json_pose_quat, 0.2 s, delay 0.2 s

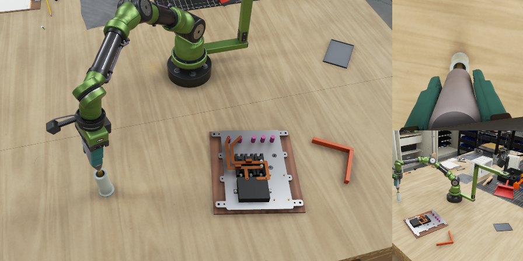R 442 -367 198, 6 -18 -98, -94 -34 0, 40. Camera 1047 -240 1033, -59 15 -79, 24 97 0
{"arm": {"position": [0.442, -0.367, 0.198], "rotation": [0.056, 0.815, -0.572, 0.076], "gripper": 0.040}}

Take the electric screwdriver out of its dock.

{"arm": {"position": [0.442, -0.362, 0.246], "rotation": [0.069, 0.814, -0.570, 0.086], "gripper": 0.030}}
